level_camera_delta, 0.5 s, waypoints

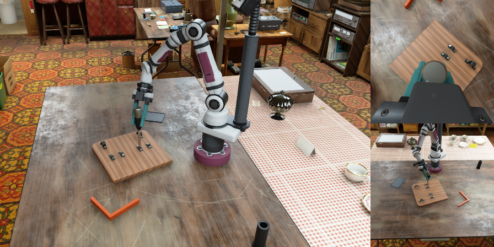R -184 763 1233, -17 87 -47, -94 0 35, 32. Camera 932, 2 52 85, 100 -3 0

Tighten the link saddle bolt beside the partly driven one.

R493488513500500500468
